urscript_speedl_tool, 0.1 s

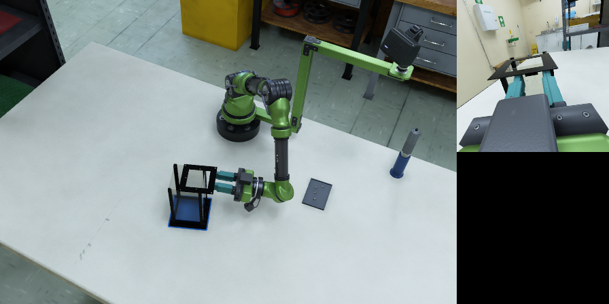R -34 1154 873, -99 -14 10, 10 0 99, 32. Camera 1326, 1 76 65, 100 -1 0

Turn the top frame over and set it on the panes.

speedl(in_tool([0.004, 0.002, 0.008, 0.00, 0.00, 0.00]), a=5)
rq_move(168)
